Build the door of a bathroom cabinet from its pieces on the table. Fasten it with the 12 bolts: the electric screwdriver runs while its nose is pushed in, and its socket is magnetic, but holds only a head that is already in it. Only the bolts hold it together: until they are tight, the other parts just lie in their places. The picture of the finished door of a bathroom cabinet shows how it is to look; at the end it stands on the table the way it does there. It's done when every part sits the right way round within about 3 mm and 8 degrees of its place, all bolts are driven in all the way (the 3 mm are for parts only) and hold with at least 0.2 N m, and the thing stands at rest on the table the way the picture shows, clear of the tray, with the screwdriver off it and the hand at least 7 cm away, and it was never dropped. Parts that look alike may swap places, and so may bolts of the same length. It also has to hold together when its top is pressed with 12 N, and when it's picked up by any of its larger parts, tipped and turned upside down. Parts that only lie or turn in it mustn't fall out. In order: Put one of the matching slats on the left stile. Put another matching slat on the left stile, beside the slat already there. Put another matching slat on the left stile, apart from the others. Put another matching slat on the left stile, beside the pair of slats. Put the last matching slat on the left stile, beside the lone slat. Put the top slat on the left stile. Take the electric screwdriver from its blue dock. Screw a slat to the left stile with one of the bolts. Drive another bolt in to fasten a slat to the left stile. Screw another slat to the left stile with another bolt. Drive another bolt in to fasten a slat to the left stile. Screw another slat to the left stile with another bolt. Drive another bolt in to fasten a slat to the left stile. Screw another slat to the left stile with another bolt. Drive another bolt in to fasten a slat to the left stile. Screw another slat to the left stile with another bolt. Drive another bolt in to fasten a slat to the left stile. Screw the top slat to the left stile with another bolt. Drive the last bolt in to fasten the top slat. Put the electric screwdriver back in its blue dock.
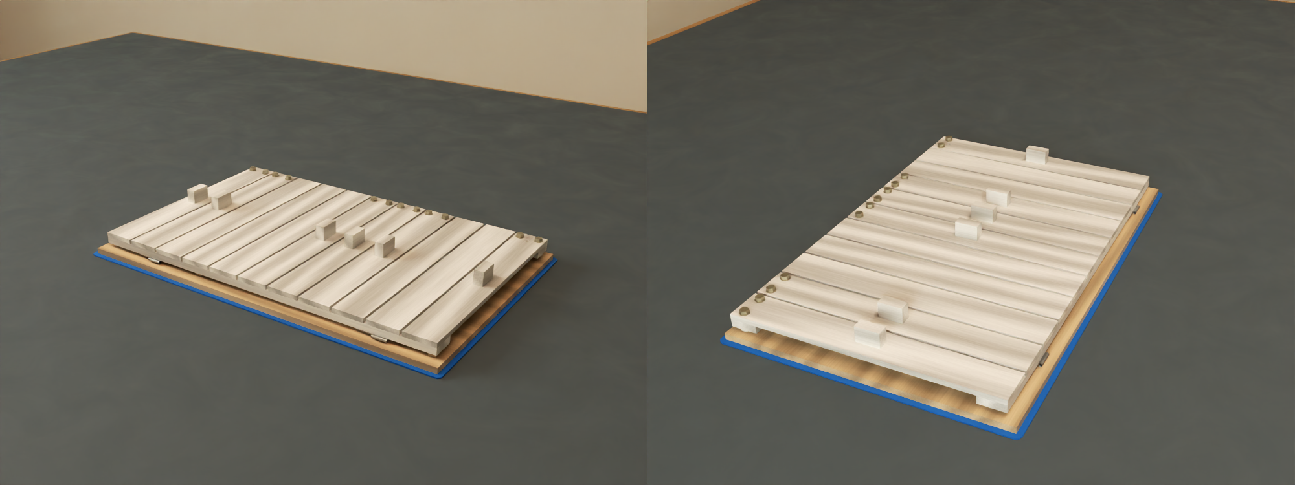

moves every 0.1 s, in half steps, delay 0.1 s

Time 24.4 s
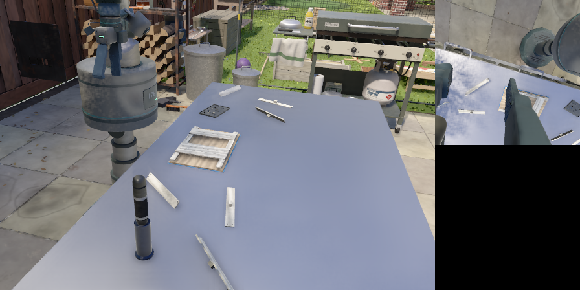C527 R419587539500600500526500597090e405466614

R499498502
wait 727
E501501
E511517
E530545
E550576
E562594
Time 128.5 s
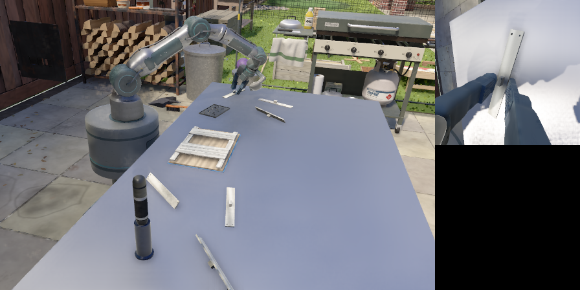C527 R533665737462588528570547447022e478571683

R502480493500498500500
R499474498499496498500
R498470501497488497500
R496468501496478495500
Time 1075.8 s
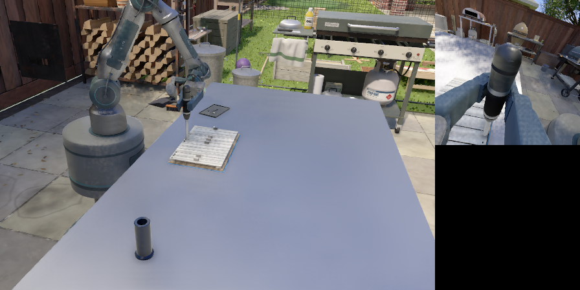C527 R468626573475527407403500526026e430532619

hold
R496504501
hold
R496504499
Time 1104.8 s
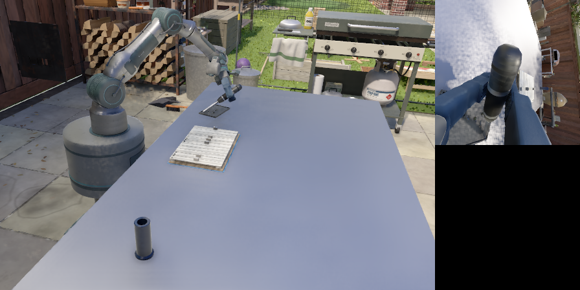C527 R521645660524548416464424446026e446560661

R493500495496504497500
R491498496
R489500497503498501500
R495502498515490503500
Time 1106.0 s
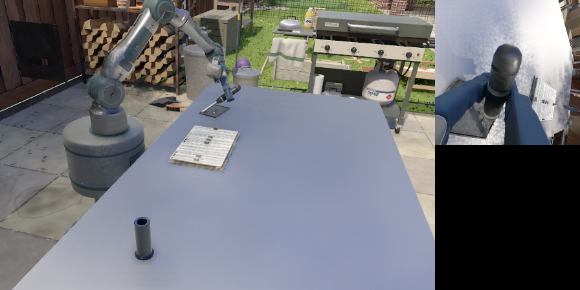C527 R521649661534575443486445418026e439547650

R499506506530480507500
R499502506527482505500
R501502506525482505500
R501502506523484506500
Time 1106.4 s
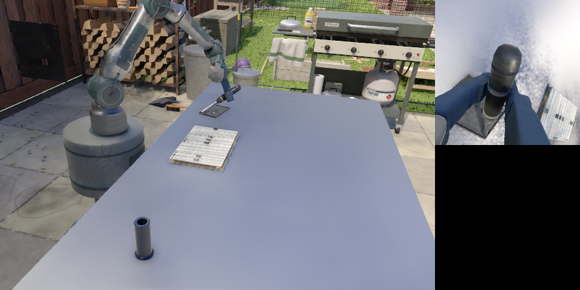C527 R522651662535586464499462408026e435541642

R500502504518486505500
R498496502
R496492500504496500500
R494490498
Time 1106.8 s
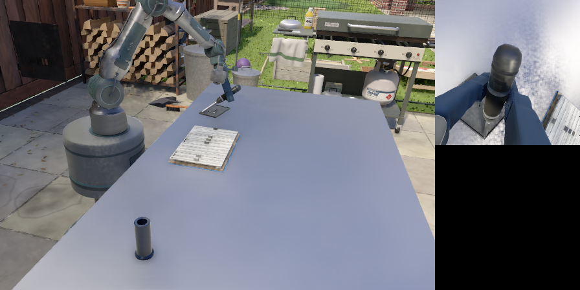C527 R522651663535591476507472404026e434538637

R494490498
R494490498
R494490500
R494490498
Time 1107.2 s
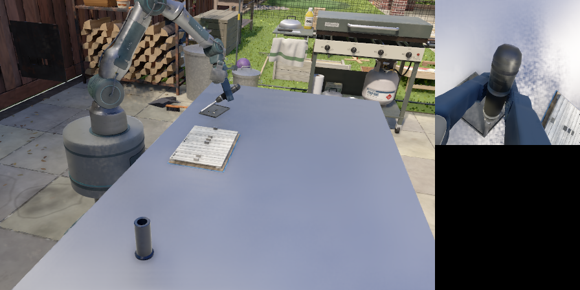C527 R522650663535590476507472404026e433537637

R496490498
R498488498
R502486500
R508482502
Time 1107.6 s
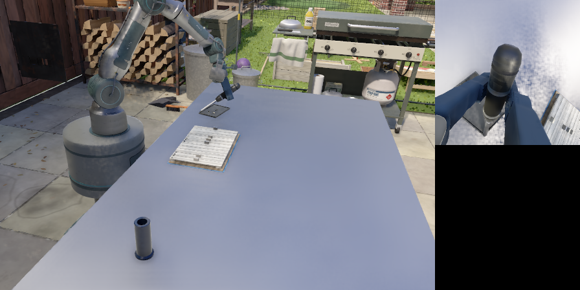C527 R521649663535591476508472404026e432537636

R510480504
R510474502
R506474500
R502482500
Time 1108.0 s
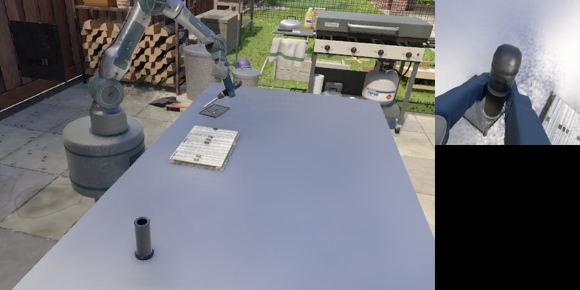C527 R524645664535591476508472404026e432537636

hold
R498496500
hold
hold
hold
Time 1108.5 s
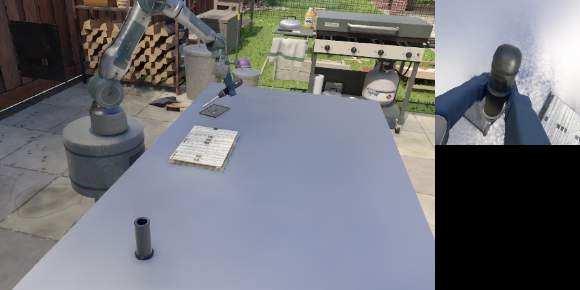C527 R524644664535591476508472404026e432537636

hold
hold
hold
hold
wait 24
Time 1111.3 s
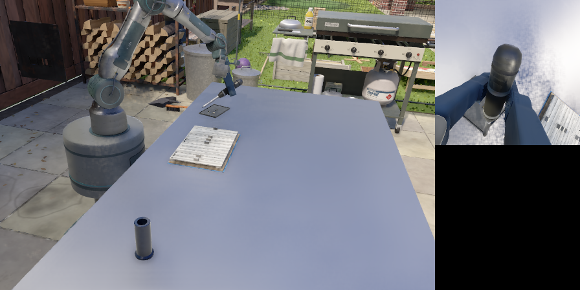C527 R524644664535591476508472404026e432537636

hold
hold
hold
hold
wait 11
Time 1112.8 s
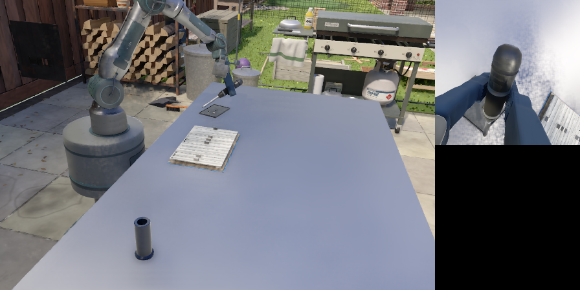C527 R524644664535591476508472404026e432537636

hold
hold
hold
hold
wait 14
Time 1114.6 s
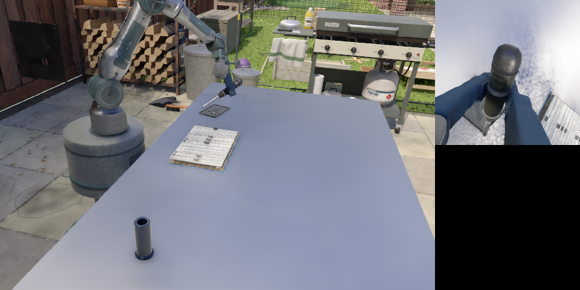C527 R524644664535591476508472404026e432537636

hold
hold
hold
hold
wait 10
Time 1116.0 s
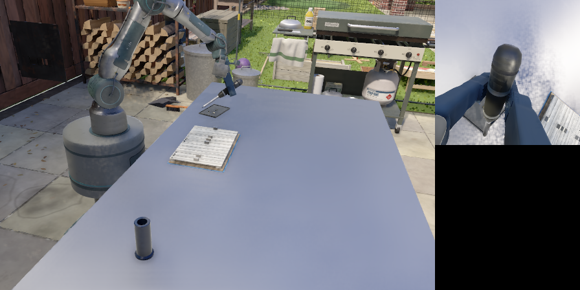C527 R524644664535591476508472404026e432537636

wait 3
R498490496500502498500
R496482490500506496500
R492472474502512494500
R490466456504520490500
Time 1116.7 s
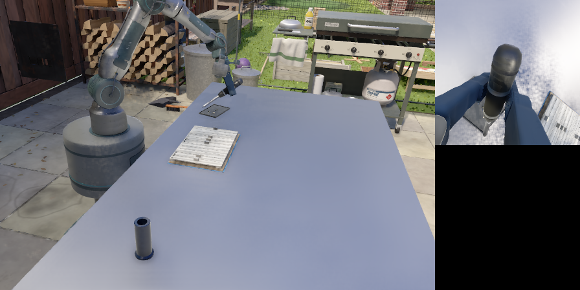C527 R524643663536590476505472404026e431536635

R484462438504526486500
R479462429501532484500
R473464421500534482500
R469466416499534482500
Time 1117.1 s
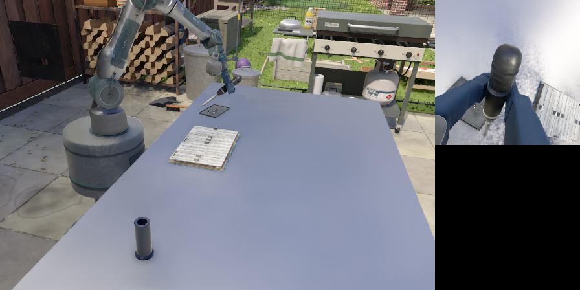C527 R522637652540587471486474404026e425532630

R463468414498532482500
R459472414497534482500
R458474413496534482500
R458474414495534483500
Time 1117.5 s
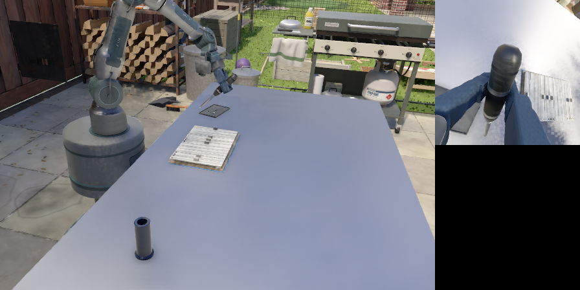C527 R515631635543581461461478411026e416527623

R457474416494534483500
R457478419493534483500
R452480421492534484500
R449480423491534484500
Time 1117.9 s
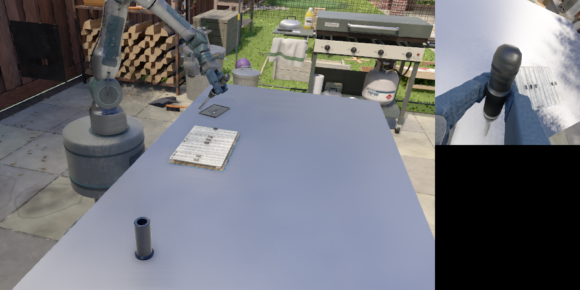C527 R507627618542574448438481423026e409525618

R447480427490534485500
R447482431489534486500
R450482433487534485500
R450480434486536486500
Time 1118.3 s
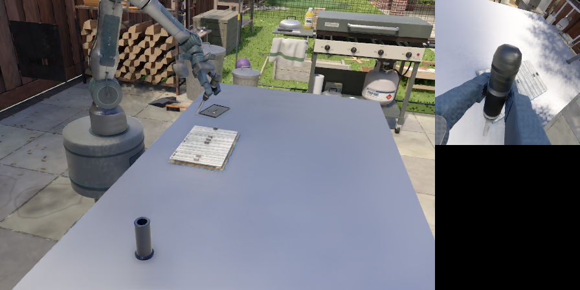C527 R497623603536566434420485441026e404524615

R450480435488536486500
R449484438487534487500
R448488444483534489500
R452490450483534490500
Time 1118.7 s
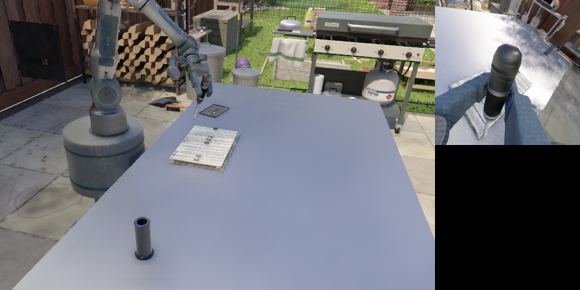C527 R487620590525556421407490464026e403524614

R456490458484534492500
R457490462483534493500
R460492470483534492500
R463494476483534493500
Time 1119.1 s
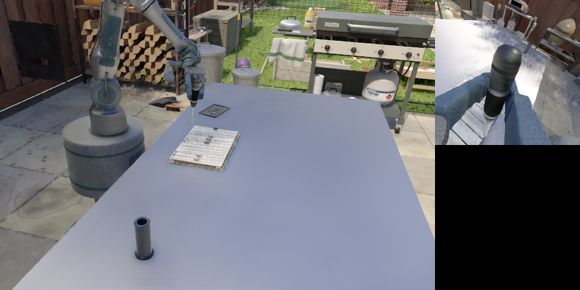C527 R478619580508545411401493487026e408525615

R468498483482534494500
R472502487482534495500
R478506495484528497500
R482508500486524497500
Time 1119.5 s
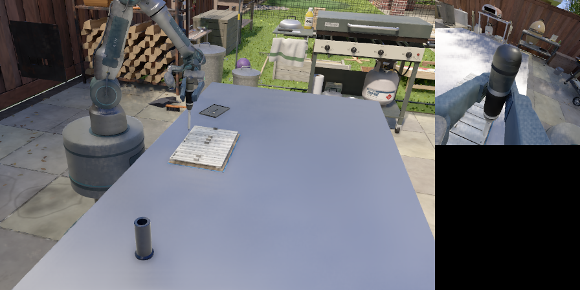C527 R472619576488534407401498512026e418527618

R486510504490516500500
R492510502494510499500
R494506501
hold
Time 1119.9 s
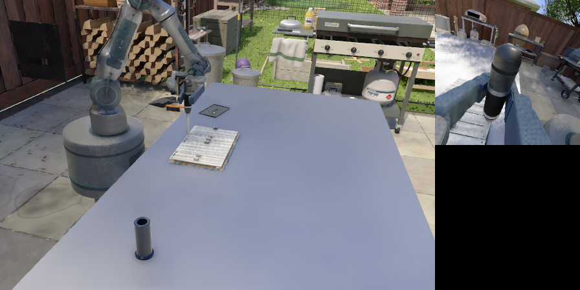C527 R469621577476526406403500524026e427531620

R496498501502502499500
hold
R499498498
hold
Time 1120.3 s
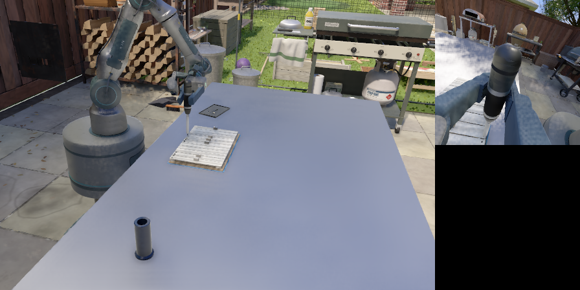C527 R469622577475526407403500526026e428531620

hold
hold
hold
hold
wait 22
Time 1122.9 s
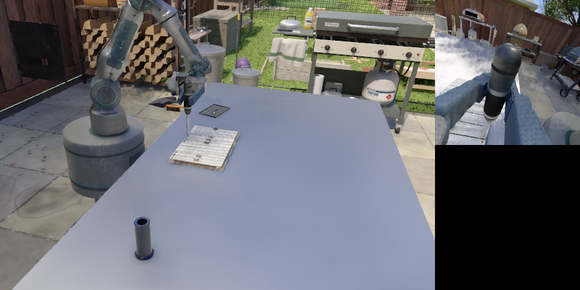C527 R469622577475526407403500526026e428531620

hold
hold
hold
hold
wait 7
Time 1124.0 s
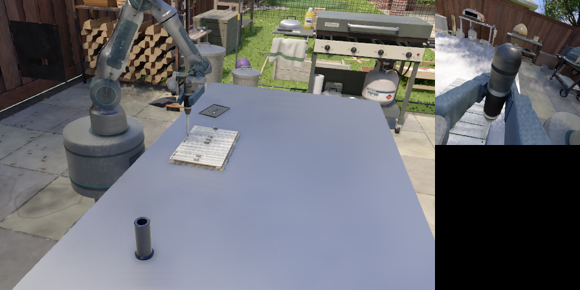C527 R469622577475526407403500526026e428531620

hold
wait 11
R498498499
R499500498
R499502498
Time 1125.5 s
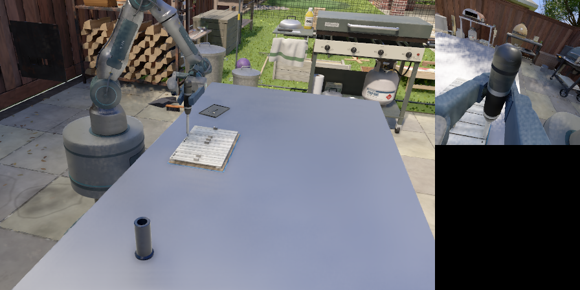C527 R469622577475526407403500526026e428531620

hold
R498500499
R498498499
hold
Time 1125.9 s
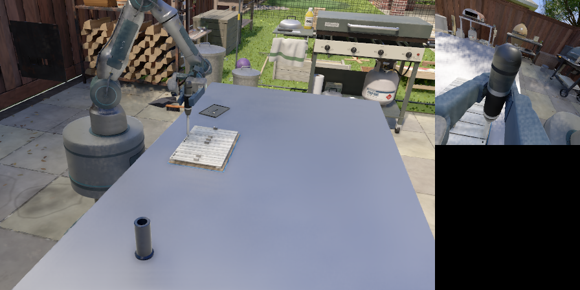C527 R469623576475526407403500526026e429532620

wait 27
R499500498
R500504500
R500506500
R498502501
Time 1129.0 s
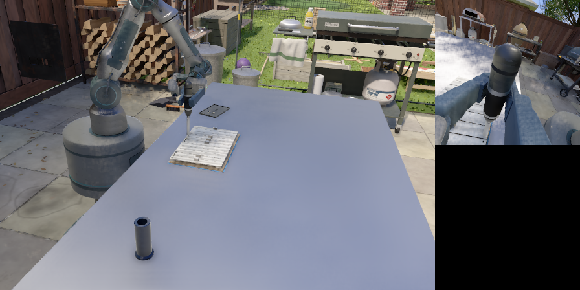C527 R470624577475526407403500526026e429532620

R496498499
hold
hold
hold
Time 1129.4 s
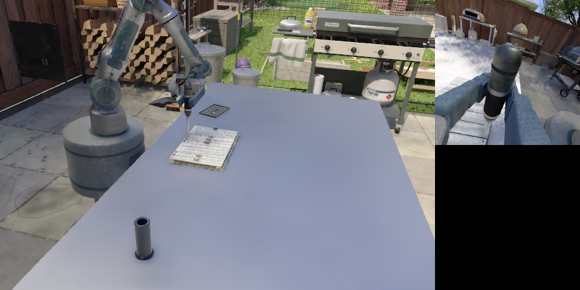C527 R469624577475526407403500526026e430532620

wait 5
R498500499
R499504498
R500506500
R500506500
R498508501
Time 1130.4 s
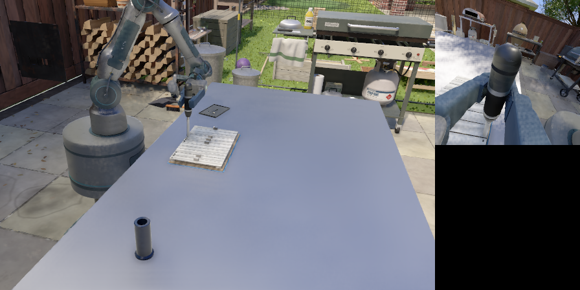C527 R470625577475526407403500526026e431533621

R498508499
R498506499
hold
hold
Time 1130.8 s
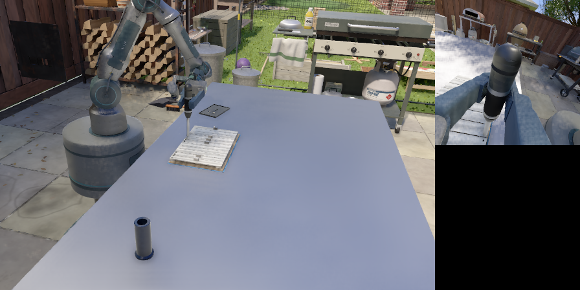C527 R469626577475526407403500526026e431533621

hold
R498504501
hold
R500504500
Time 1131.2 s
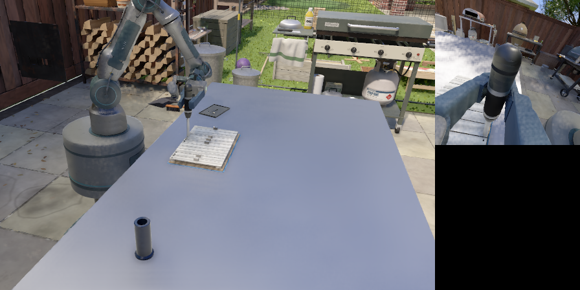C527 R469626577475526407403500526026e431533621

hold
hold
R500506500
hold
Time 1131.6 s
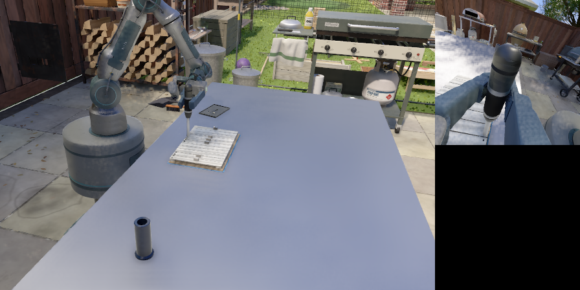C527 R470626577475526407403500526026e432533621

R498506499
hold
hold
hold
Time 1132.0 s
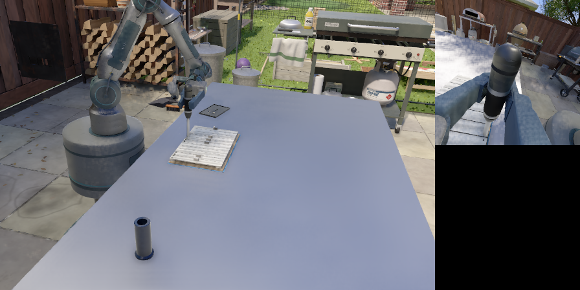C527 R470626577475526407403500526026e432533621

hold
R498506501
hold
hold
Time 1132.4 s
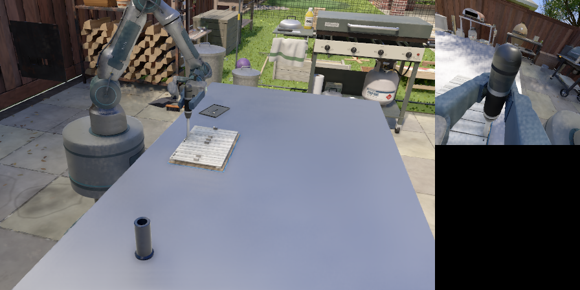C527 R470626577475526407403500526026e432533621

hold
R499506498
hold
hold
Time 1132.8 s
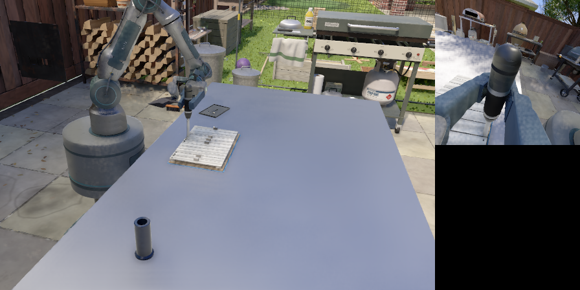C527 R470626577475526407403500526026e432533621

hold
hold
R498506499
hold
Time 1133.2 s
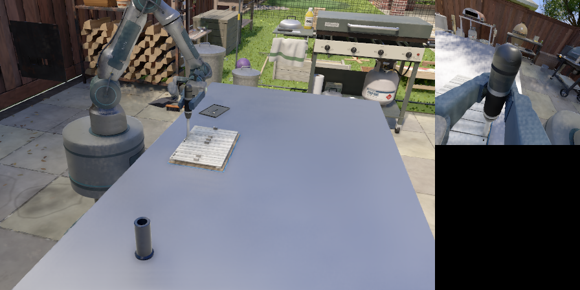C527 R470627577475526407403500526026e432533621

hold
R500506500
R499506498
hold
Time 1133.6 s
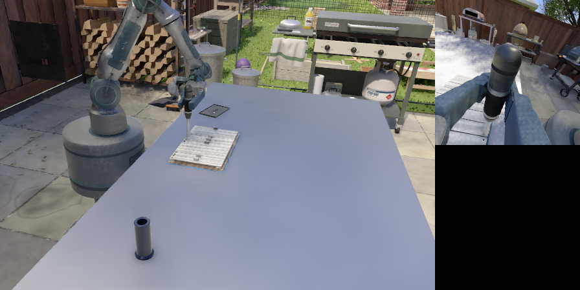C527 R470627577475526407403500526026e432533621

hold
R498506501499500498500
hold
hold
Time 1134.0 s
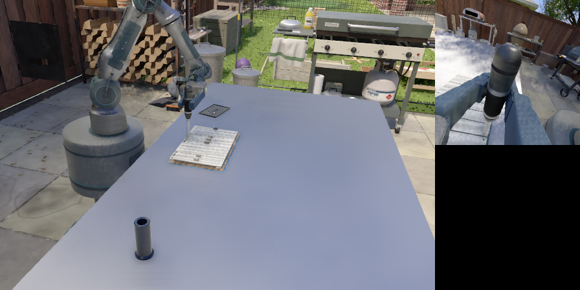C527 R470627577475526407403500526026e432533621

hold
hold
hold
hold
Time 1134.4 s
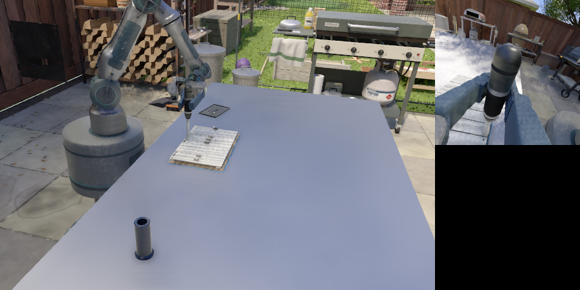C527 R470627577476526406403500525026e432533621

hold
hold
hold
hold
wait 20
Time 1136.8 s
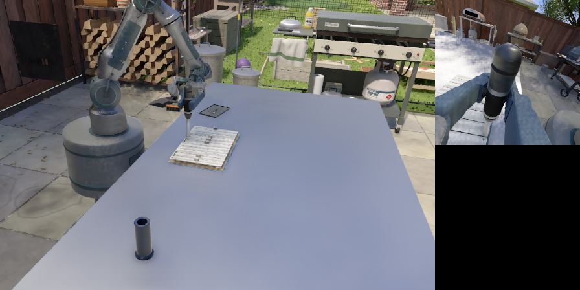C527 R470627577475526407403500526026e432533621

hold
hold
hold
hold
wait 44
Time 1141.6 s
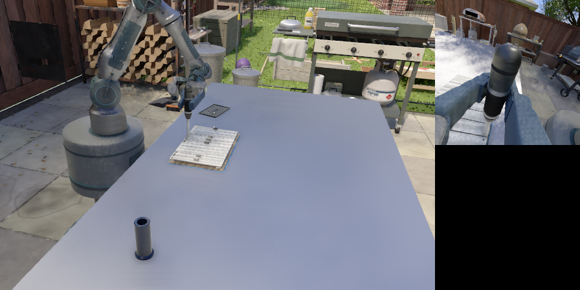C527 R470627577475526407403500526026e432533621

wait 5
R499504498
R499500498
R500496500
R500492500
R500490500
R500486500
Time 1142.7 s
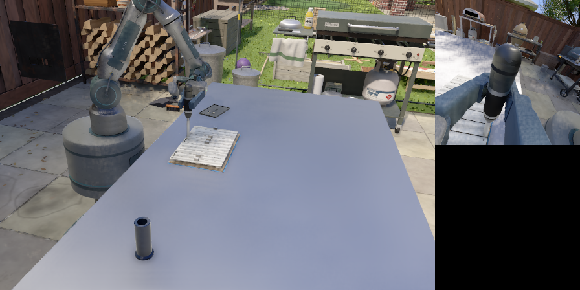C527 R470626577475526407403500526026e432533621

R498482501
R496478501
R496478499
R500476500502498499500
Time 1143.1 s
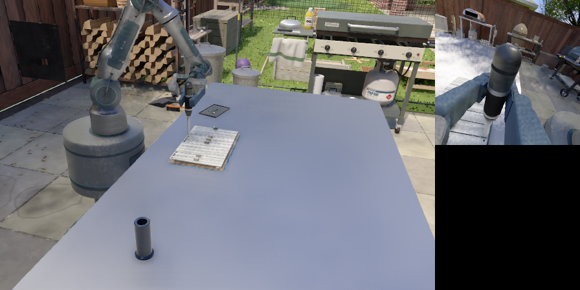C527 R470623577475526407403500526026e429532620

R504478499503494503500
R515482502506488507500
R527484508509484510500
R541486520513478516500
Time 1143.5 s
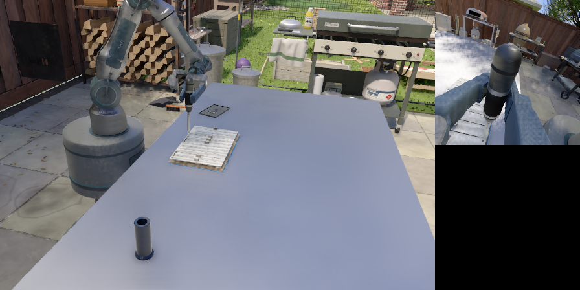C527 R471619577479528406402497522026e425530619

R552488535515474518500
R558492550515472519500
R564498562514472520500
R566502572512472521500
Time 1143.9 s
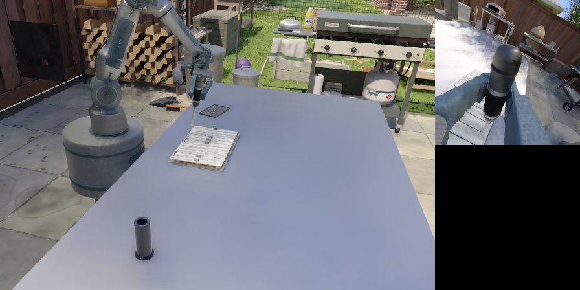C527 R482618584490535407401483504026e423530621

R570504580511472522500
R569506582512472521500
R568510580510474522500
R564512578507474520500
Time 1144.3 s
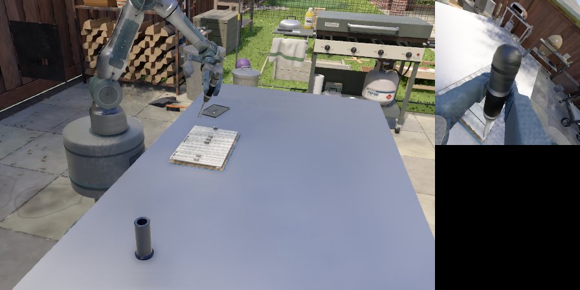C527 R496619600502542409407468483026e428532627

R566512581506476520500
R564512584505476521500
R562516587506476520500
R559520591505476521500
